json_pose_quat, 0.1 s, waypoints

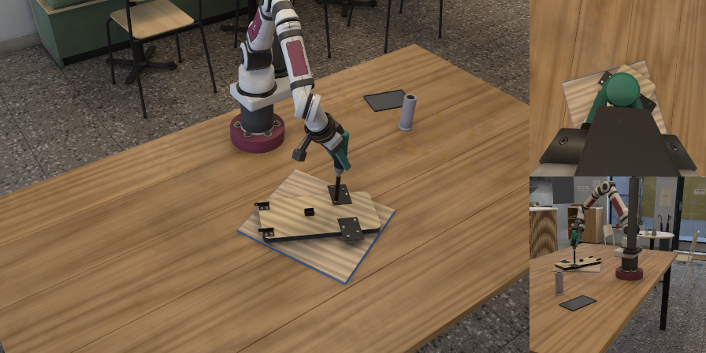R 392 -3 167, -2 49 -87, 100 4 0, 30. Camera 1183 -754 1045, -63 42 -65, 55 83 0
{"arm": {"position": [0.392, -0.003, 0.167], "rotation": [0.184, -0.671, -0.696, -0.177], "gripper": 0.030}}

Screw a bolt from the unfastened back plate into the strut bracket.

{"arm": {"position": [0.392, -0.003, 0.166], "rotation": [0.183, -0.670, -0.699, -0.171], "gripper": 0.000}}
